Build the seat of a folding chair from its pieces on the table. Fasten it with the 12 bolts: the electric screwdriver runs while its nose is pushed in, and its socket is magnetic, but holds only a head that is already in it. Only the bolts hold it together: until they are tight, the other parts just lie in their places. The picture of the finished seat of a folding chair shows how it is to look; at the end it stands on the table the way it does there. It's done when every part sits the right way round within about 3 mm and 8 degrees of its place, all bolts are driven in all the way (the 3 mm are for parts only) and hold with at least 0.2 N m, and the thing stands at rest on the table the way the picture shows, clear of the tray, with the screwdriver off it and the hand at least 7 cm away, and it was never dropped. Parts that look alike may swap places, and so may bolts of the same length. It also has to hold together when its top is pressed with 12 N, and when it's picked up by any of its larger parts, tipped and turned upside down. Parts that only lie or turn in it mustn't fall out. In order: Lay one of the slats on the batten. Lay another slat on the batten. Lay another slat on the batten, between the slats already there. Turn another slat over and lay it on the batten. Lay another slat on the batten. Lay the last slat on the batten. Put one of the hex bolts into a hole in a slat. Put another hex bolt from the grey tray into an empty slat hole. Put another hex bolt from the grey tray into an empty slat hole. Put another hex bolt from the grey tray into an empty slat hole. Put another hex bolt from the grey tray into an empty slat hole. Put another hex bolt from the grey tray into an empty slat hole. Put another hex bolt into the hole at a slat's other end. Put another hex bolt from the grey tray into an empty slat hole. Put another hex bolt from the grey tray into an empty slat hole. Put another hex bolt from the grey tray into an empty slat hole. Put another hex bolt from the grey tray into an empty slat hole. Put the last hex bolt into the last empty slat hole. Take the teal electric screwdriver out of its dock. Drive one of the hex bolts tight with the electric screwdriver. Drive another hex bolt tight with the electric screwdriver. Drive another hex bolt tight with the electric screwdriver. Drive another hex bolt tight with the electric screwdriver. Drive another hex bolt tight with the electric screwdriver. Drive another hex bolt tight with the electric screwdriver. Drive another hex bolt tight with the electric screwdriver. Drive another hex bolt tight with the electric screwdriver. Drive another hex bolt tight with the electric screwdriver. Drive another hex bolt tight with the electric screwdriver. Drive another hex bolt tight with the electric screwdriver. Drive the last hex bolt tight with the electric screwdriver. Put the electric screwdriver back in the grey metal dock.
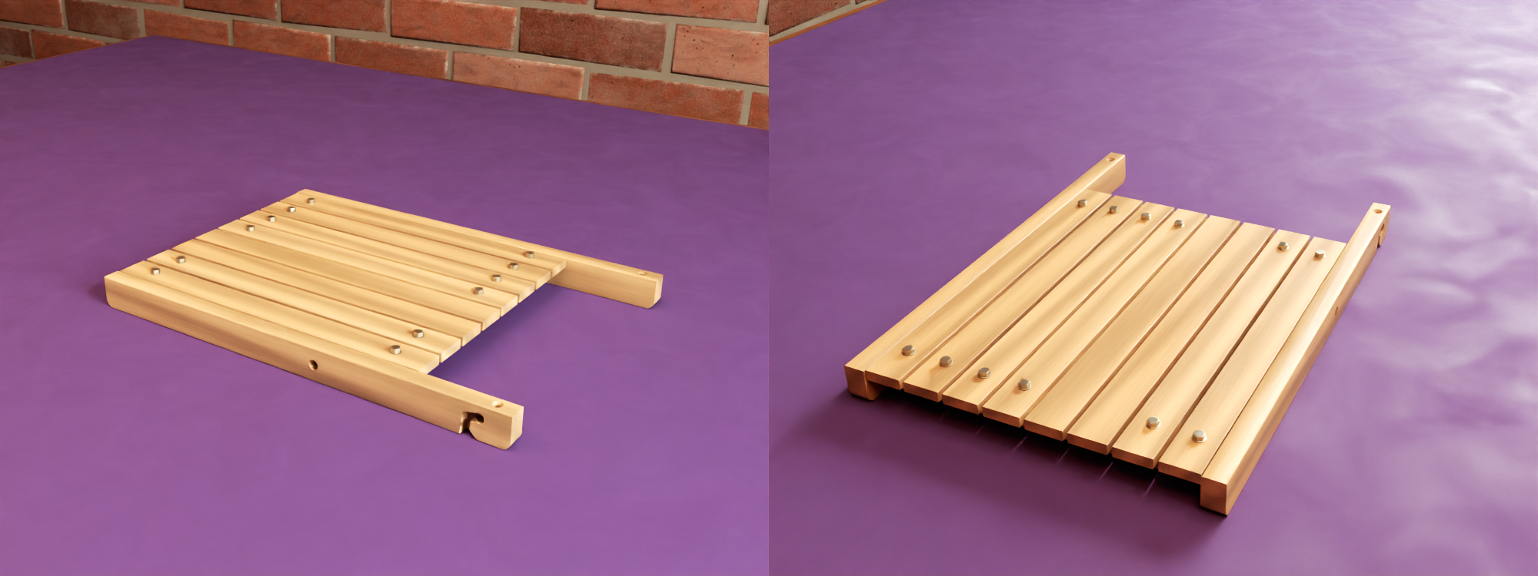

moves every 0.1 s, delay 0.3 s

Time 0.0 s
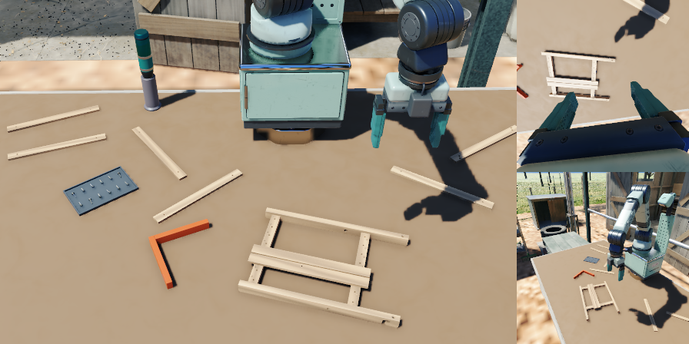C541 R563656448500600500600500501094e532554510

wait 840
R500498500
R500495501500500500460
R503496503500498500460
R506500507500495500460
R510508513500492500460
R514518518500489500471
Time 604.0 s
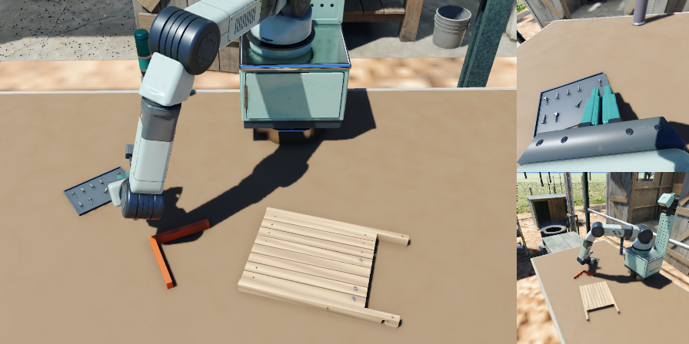C541 R418721494464549580591500541008e465620476

hold
hold
hold
hold
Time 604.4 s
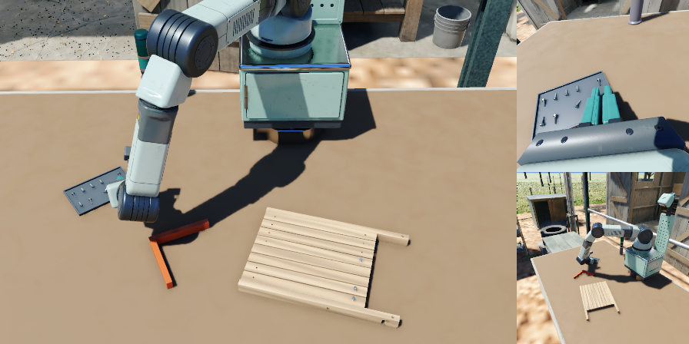C541 R418722494466548581592500539008e464622477

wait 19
R500500500
R500498499
R500493499
R501489500
R506485498498499499500
R513482494496499498500
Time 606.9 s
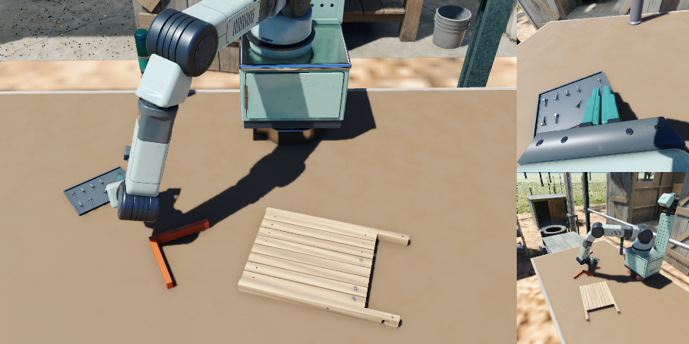C541 R418721494466549580592500539006e464622477

R523482489494498497500
R531483486492497496500e512464503
R537483484490497496500
R540484484489497495500
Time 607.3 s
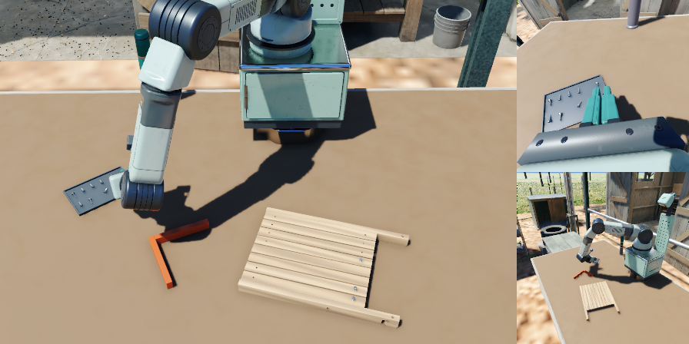C541 R422715492466553578591500541006e466613477

R542485483489497494500
R542488483489497494500
R543492482488496493500
R545495482488496493500
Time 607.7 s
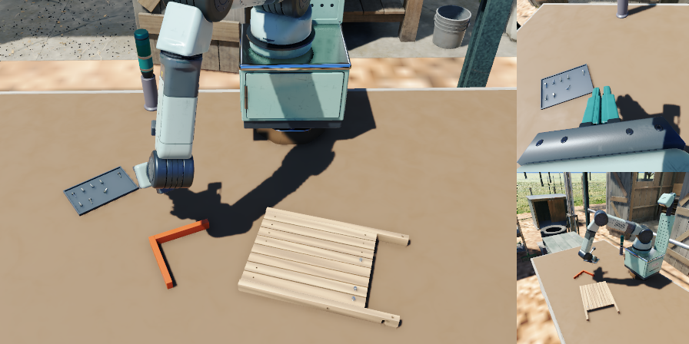C541 R439707485465566566589500546006e473597479

R543498483489496493500
R544499481489496493500e511484506
R546499480488496492500
R547499480488496492500
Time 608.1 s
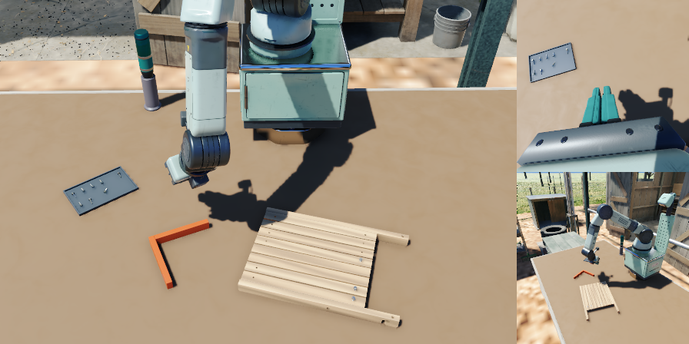C541 R458704478469580552586500551006e481585482

R547499481488496492500
R548500480488496491500
R548500480488496491500
R548500481489496491500
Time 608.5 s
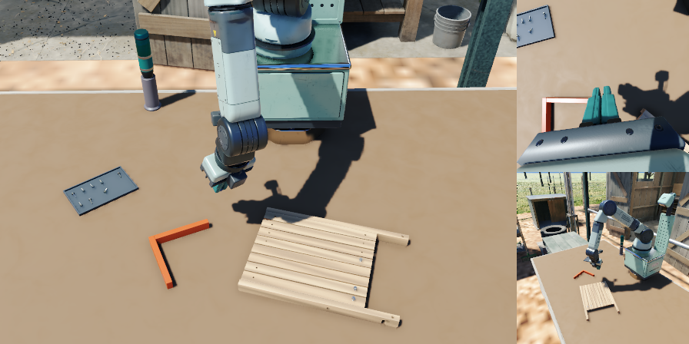C541 R478704469476591535583500556006e486578484

R549501479488495491500
R548502478488495490500
R548501478488495490500
R550501478489496490500
